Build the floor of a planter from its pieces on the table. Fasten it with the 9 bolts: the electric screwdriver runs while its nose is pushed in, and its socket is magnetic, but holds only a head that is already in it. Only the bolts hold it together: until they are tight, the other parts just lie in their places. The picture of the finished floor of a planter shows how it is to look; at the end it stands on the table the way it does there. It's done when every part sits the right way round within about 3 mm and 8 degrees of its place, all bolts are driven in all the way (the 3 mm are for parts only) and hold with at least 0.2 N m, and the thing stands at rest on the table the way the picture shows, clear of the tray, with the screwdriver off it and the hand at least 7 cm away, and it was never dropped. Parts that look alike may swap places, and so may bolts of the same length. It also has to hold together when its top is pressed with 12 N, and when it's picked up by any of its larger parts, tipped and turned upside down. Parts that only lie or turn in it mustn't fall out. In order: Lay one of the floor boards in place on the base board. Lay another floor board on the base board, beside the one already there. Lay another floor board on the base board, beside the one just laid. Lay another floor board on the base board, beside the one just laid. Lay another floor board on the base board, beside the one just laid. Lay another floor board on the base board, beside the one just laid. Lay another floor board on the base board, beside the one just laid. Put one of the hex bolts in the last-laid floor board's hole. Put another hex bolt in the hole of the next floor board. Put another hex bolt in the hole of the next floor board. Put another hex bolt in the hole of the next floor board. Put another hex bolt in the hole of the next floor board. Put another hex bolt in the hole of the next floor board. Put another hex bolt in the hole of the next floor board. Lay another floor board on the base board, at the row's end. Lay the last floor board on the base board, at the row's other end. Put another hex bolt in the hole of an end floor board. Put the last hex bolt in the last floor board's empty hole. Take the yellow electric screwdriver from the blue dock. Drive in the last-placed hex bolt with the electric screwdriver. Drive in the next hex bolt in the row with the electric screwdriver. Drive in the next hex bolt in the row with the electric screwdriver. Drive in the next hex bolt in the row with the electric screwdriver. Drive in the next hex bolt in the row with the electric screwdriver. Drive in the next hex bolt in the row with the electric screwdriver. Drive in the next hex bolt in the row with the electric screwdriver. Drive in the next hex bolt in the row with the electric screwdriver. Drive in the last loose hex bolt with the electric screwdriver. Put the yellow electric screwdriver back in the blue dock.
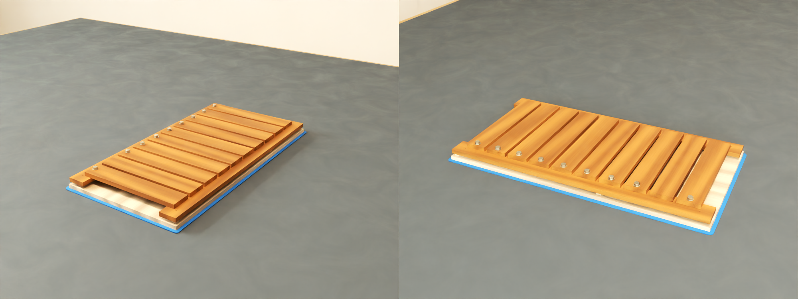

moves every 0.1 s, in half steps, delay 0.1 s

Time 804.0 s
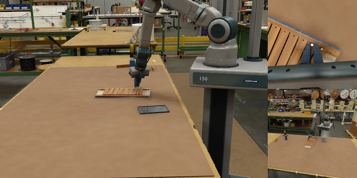C517 R502630697483592534590501543006e532493653

R500504500491500496500
R500504498
R500504500
hold
R500502502
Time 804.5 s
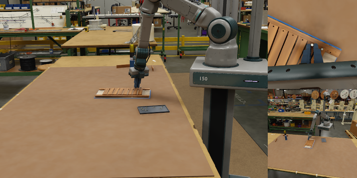C517 R502631697485595529590501543006e530495651

hold
hold
R498500500
hold
hold
